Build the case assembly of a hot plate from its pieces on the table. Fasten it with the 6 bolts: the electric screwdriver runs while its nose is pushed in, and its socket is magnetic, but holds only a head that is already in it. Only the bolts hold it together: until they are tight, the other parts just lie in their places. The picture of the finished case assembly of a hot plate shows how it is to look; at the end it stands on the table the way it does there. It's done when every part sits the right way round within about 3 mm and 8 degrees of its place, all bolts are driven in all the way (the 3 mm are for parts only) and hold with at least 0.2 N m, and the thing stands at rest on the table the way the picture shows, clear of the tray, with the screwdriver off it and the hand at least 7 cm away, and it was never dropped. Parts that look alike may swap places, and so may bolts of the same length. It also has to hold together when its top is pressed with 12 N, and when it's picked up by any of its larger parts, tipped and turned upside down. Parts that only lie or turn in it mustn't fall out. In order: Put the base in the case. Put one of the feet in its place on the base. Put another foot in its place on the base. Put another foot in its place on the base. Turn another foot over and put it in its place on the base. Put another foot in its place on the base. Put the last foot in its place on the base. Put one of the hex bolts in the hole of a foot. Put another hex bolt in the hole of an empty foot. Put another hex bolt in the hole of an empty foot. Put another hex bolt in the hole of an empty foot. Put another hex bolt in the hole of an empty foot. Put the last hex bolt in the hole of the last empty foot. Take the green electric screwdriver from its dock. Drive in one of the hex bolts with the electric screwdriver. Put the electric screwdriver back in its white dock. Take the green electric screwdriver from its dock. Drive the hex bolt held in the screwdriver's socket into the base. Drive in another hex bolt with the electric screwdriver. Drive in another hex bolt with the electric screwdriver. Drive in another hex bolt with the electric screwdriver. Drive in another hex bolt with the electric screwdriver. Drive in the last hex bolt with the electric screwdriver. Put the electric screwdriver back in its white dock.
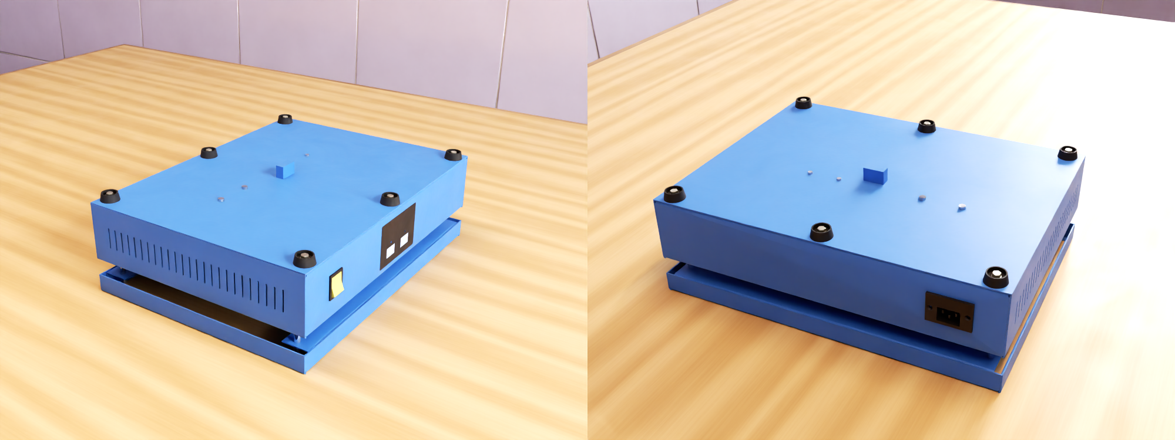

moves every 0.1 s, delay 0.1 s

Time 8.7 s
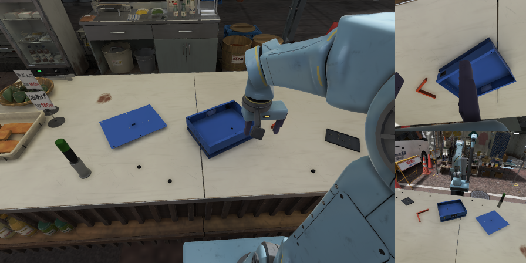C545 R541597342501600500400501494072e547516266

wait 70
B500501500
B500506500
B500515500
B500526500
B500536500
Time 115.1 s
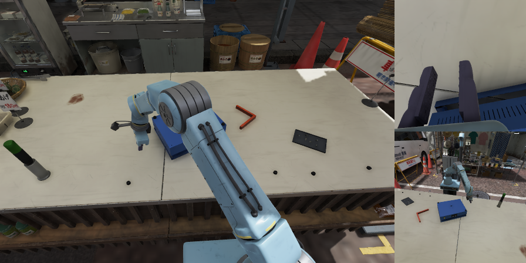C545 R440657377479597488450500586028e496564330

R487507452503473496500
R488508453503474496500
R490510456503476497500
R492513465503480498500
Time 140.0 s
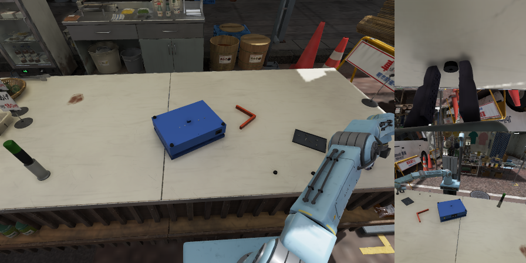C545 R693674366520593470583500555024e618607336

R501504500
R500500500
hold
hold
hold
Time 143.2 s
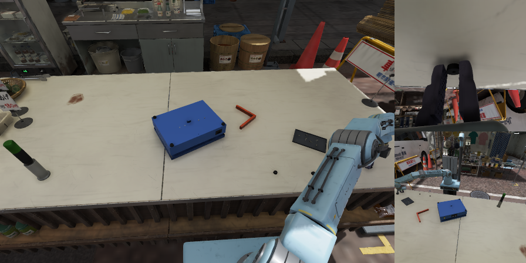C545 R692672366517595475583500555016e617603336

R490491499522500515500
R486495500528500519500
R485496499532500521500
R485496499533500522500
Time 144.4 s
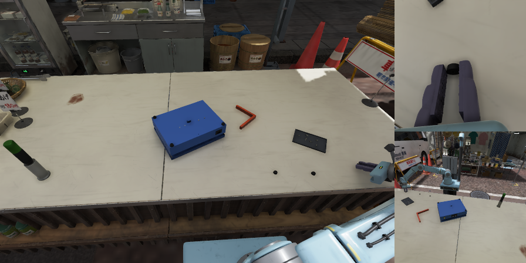C545 R677669365453553570583499556016e642596296

R499508499
R500506500
R500503500
hold
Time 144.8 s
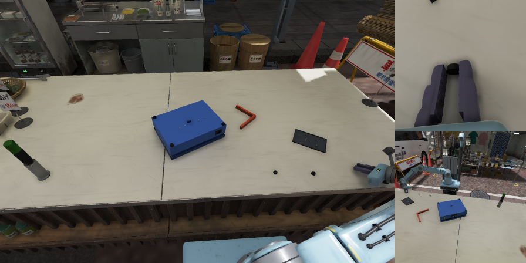C545 R677672365453553570583500556016e643599297

hold
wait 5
R500502500
R499503500
R499504500
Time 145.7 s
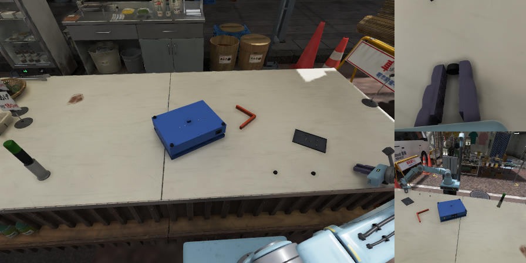C545 R677672365453553570583500556016e643599297

R500500500
hold
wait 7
R500500500500500500515
R500500500500500500507
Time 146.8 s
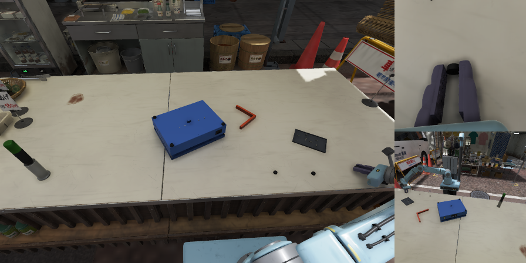C545 R677672365453553570583500556017e643599297

hold
hold
hold
R501500501
R501500501498500499500
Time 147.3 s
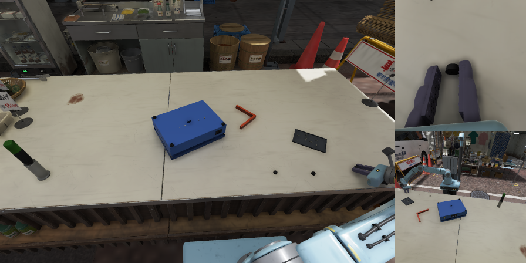C545 R677672365453553570583500556023e643599297

R501501500494500496500
R500501500488500492500
R500502500480500486500
R500502500473500482500
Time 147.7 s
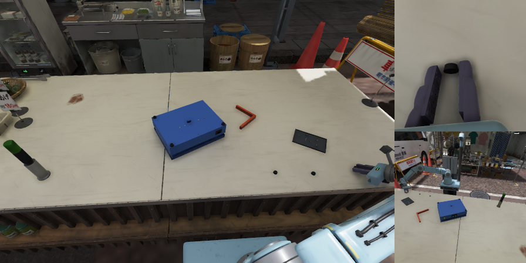C545 R677673365458566562583500556023e638592303

R500501499469500480500
R500500499468500479500
R500500501468500478500
R500500502467500478500
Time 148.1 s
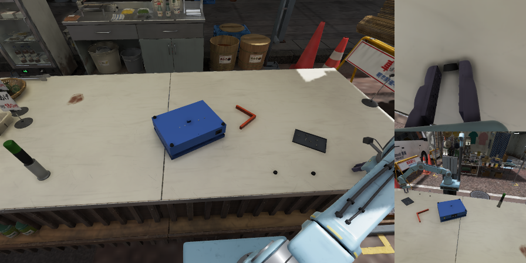C545 R678673365483595525583500556023e622582323

R499501502467500479500
R499501502468500478500
R499501502469500479500
R499501502473501482500
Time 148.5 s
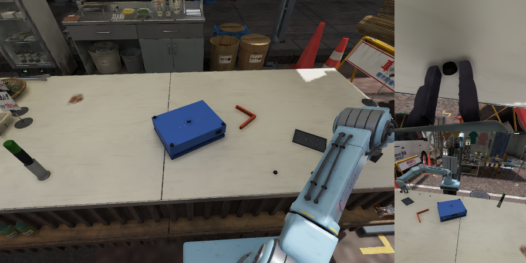C545 R678673365514597479583500556023e604590343

R499502502480501486500
R499503501488500491500
hold
R500502499498500499500
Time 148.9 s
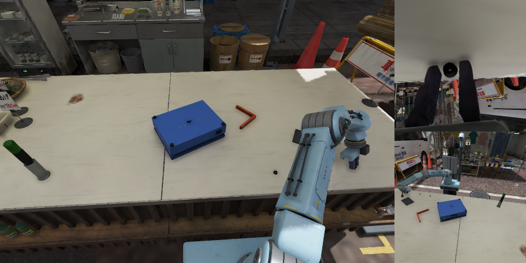C545 R677673366530585456583500555023e598599349

R500501500499500500500
hold
hold
hold
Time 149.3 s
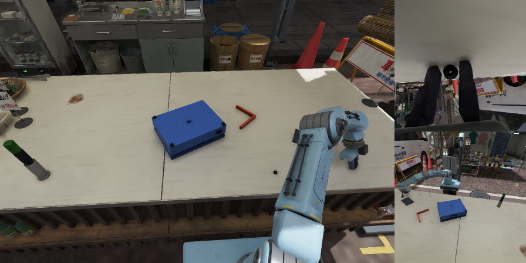C545 R677674366530584455583500555023e598600349

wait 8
R499500501
hold
R499500500500500500489
R499500499
R498500498
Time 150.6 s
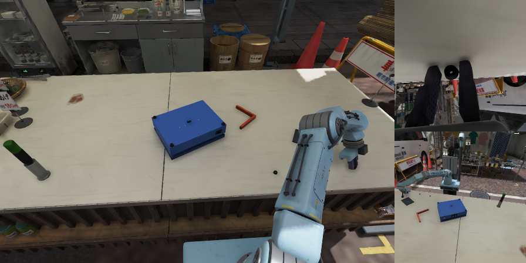C545 R677674366530584455583500555016e598600350

R498500498
hold
R500500500500500500495
hold
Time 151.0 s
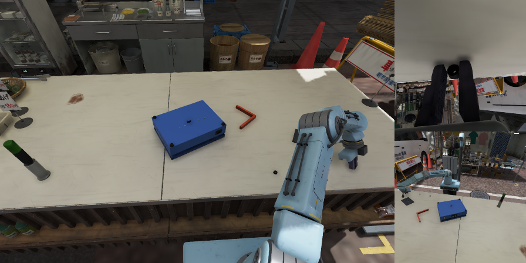C545 R676674366530584455583500555016e597599350

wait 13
R500497500
R497492501
R490487504502499501500
R480484509504498503500
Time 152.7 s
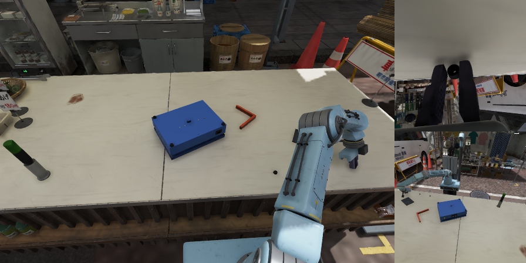C545 R675671366530584455583500556016e595596350

R469482516507497505500
R462483520509497506500
R457483521509497507500
R456484520509496508500
